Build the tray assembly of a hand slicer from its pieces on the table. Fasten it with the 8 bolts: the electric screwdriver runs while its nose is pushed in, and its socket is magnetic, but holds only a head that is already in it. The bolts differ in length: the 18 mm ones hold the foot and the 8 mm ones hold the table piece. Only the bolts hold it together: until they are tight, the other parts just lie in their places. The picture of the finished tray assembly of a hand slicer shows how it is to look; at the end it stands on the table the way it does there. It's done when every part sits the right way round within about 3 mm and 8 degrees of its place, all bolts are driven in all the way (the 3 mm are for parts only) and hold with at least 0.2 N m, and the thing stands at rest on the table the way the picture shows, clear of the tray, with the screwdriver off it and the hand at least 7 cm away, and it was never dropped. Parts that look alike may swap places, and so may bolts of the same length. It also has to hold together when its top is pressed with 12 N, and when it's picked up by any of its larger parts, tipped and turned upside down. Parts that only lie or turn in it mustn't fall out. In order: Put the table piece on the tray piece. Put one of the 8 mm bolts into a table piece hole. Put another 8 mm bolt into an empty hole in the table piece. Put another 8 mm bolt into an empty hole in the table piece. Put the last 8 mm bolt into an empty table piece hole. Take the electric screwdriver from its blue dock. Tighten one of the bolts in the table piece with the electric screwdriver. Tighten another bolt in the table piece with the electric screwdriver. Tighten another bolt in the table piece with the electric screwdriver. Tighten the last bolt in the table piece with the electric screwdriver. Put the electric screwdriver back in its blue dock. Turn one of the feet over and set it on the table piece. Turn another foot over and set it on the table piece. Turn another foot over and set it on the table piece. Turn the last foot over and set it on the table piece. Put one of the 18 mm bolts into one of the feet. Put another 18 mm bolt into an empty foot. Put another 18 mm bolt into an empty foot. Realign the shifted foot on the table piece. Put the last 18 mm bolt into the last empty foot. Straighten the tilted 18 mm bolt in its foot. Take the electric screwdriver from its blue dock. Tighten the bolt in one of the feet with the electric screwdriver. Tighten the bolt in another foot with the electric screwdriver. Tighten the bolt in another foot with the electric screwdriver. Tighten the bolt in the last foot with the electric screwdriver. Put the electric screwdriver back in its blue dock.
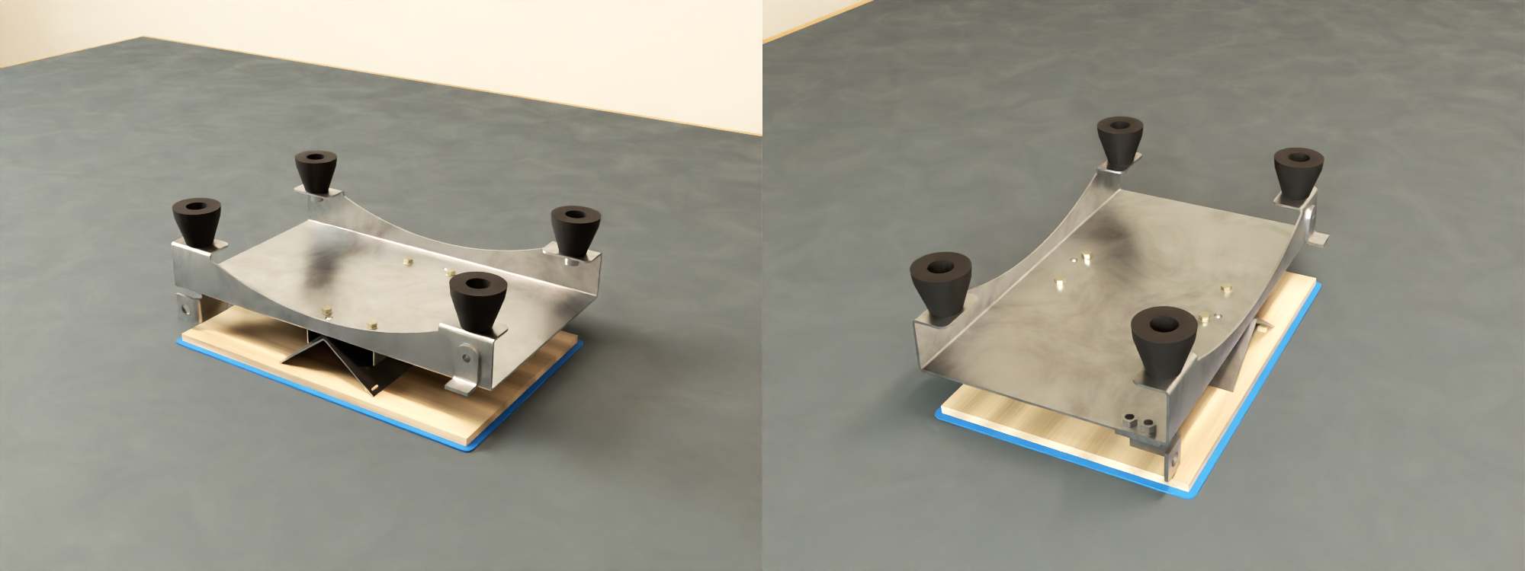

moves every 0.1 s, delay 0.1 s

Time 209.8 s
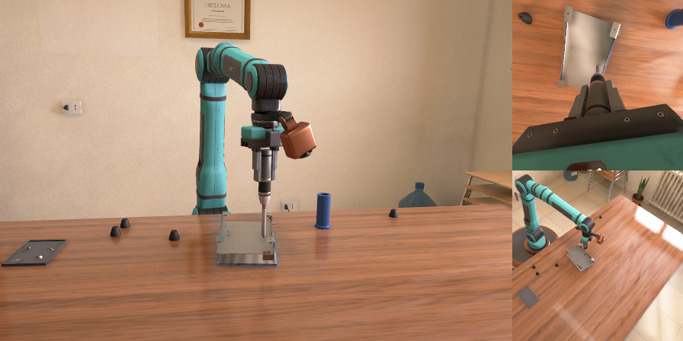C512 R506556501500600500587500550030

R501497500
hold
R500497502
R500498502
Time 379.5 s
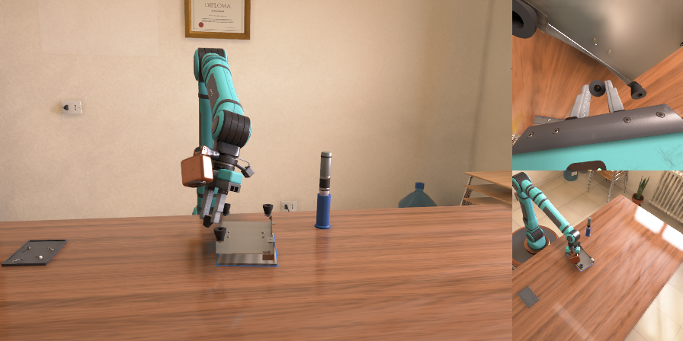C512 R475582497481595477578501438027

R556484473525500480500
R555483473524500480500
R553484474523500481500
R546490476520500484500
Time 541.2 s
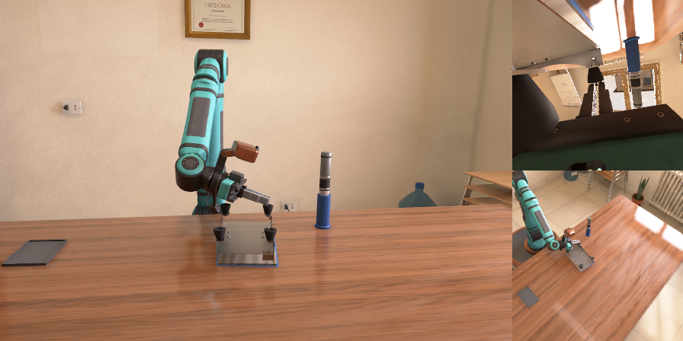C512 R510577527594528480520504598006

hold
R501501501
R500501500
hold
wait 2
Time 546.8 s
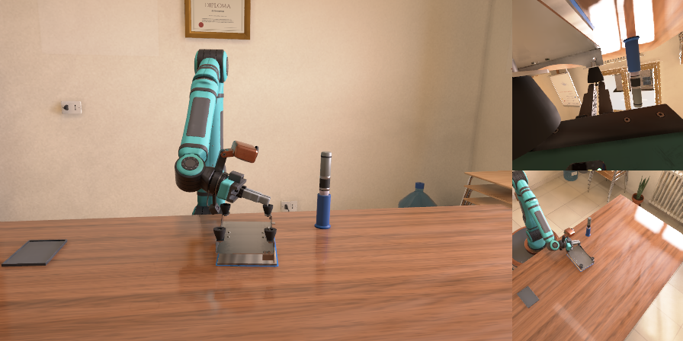C512 R510577527594527480520503598006

hold
hold
hold
hold
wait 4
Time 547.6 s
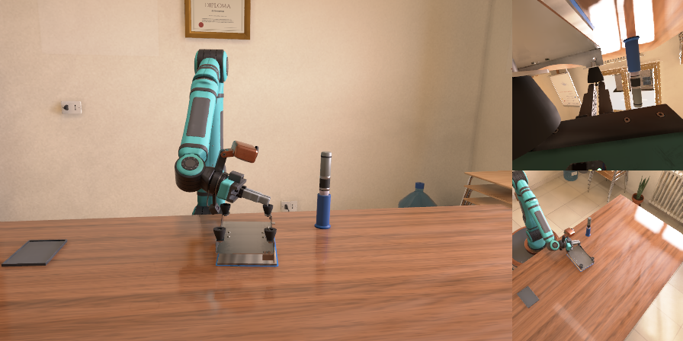C512 R510577527594527480520503598006

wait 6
R500499500
R500498500
R500498501
hold
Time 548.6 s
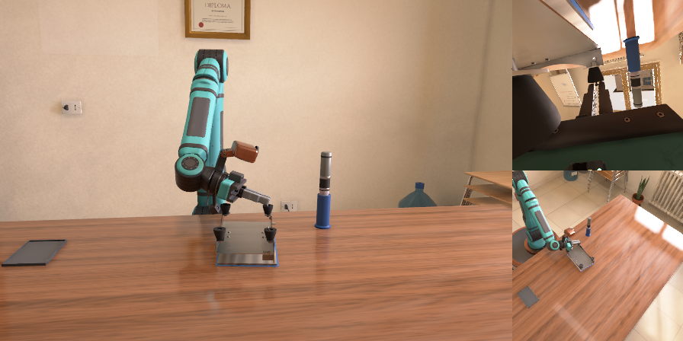C512 R510577527594528480520503598006

hold
R501499501
hold
hold
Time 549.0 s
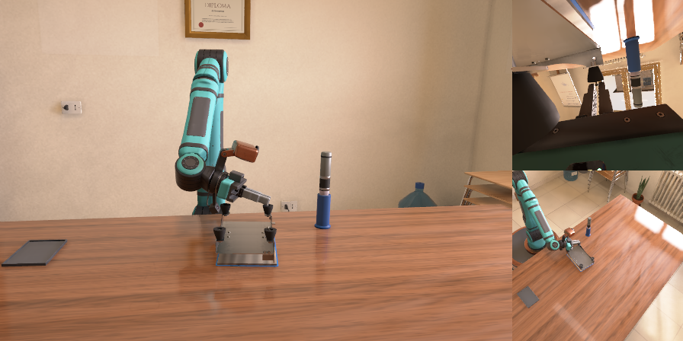C512 R510577527594528480520503598006

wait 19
R499498501
hold
R500499500
R500500501
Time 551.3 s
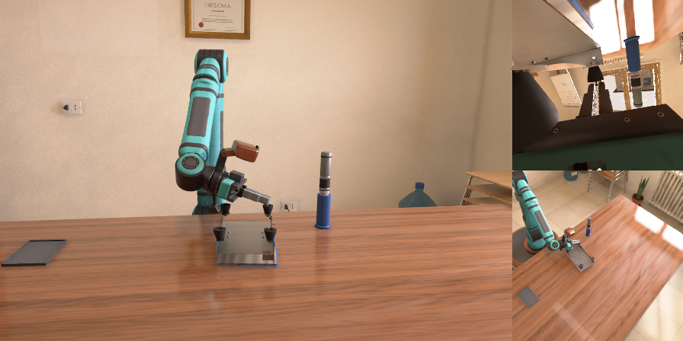C512 R510577527594528480520503598006

hold
hold
hold
hold
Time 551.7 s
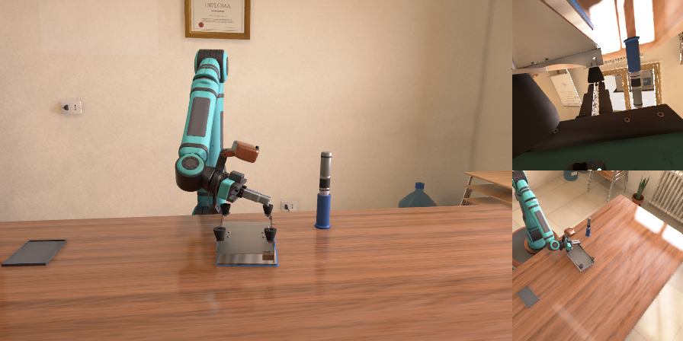C512 R510577527594528480520503598006

hold
hold
hold
hold
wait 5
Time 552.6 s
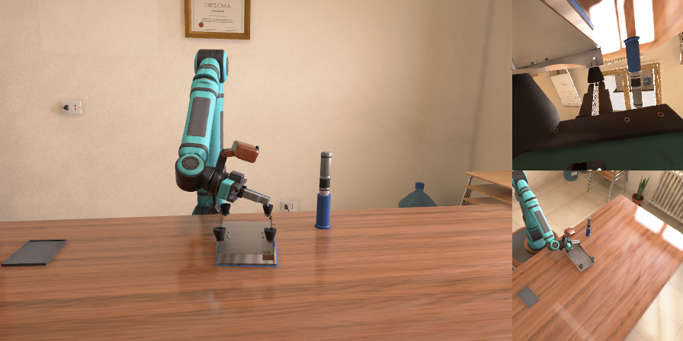C512 R510577527594528480520503598006

hold
hold
hold
hold
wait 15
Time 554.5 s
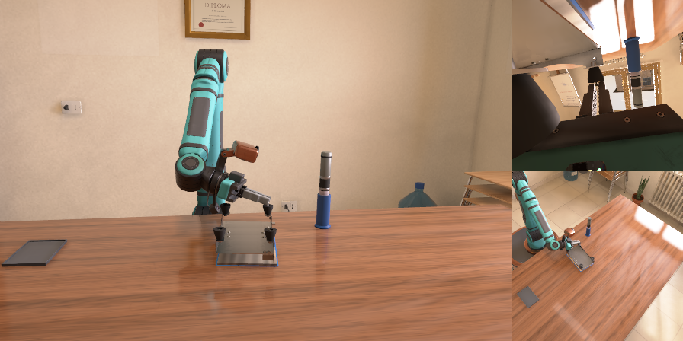C512 R510577527594528480520503598006

hold
hold
hold
hold
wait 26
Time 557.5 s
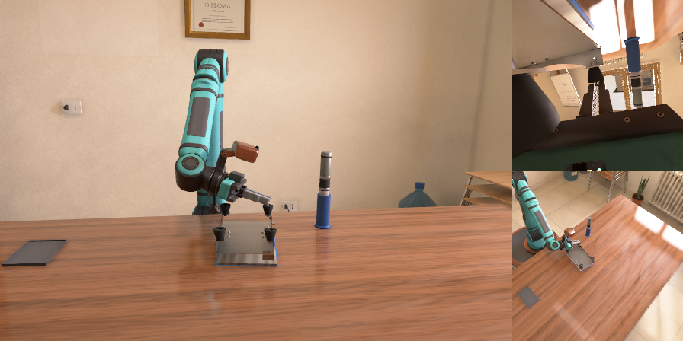C512 R510577527594528480520503598006

hold
R501499501
R501500501
hold
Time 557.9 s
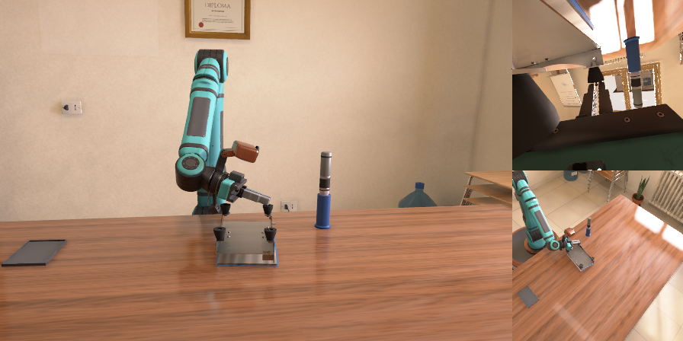C512 R510577527594528480520503598006

R500500501
R499500501
hold
hold
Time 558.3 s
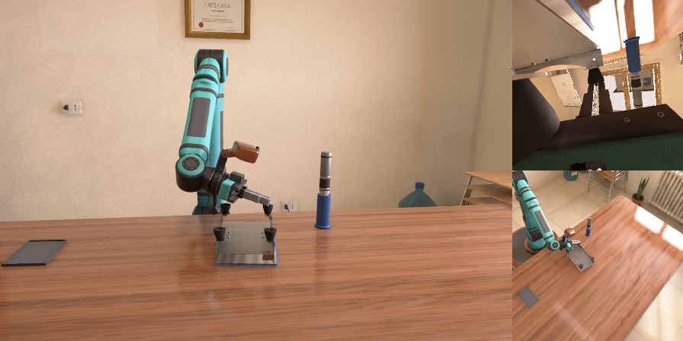C512 R510578527594528480520503598006

hold
hold
hold
hold
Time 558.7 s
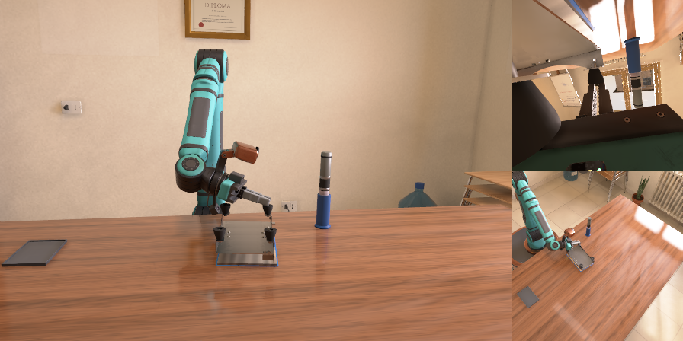C512 R510578527594528480520503598006

hold
hold
hold
hold
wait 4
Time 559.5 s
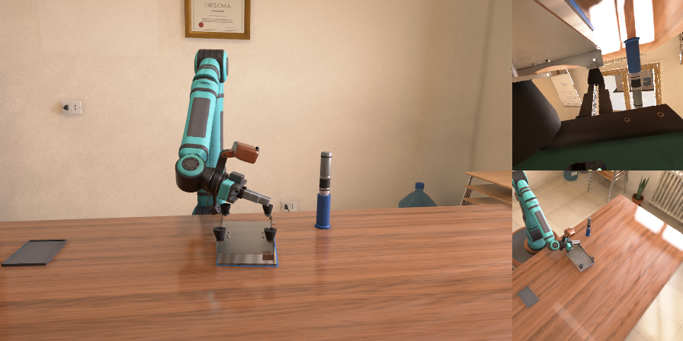C512 R510578527594528480520503598006

hold
hold
hold
hold
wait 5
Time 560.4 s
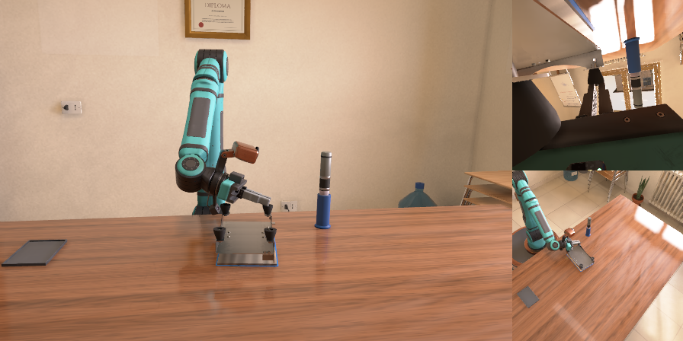C512 R510578527594528480520503598006

hold
hold
hold
hold
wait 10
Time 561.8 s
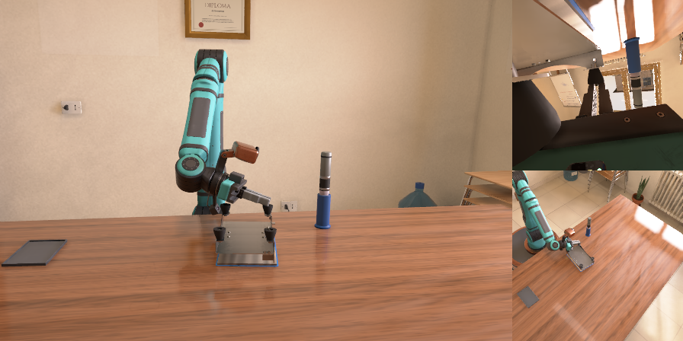C512 R510578527594528480520503598006

hold
hold
hold
hold
hold
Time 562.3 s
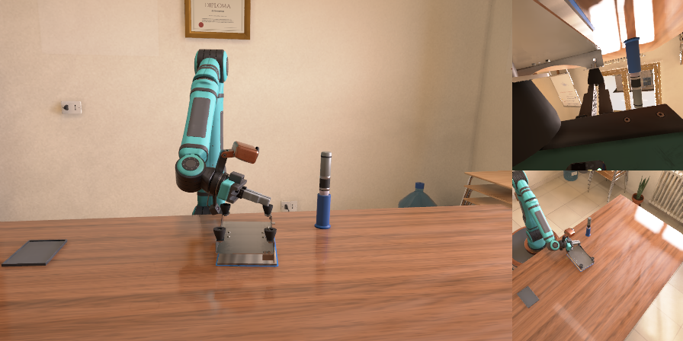C512 R510578527594528480520503598006

hold
hold
hold
hold
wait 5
